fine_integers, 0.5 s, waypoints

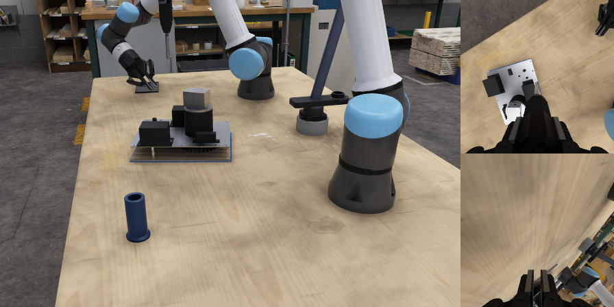R 476 -417 75, -52 63 -58, -77 -6 63, 8. L 434 -84 416, 1 -2 -100, -50 -86 2, 34. Camera 562 1199 510, -22 -88 -41, -97 24 0
47585,-41738,7467,17704,-21549,-14348,800,43449,-8417,41620,30141,-8119,247,3378

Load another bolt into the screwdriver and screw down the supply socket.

48526,-53006,7703,10406,-25914,-8358,900,41950,840,42683,30225,-8146,96,2397
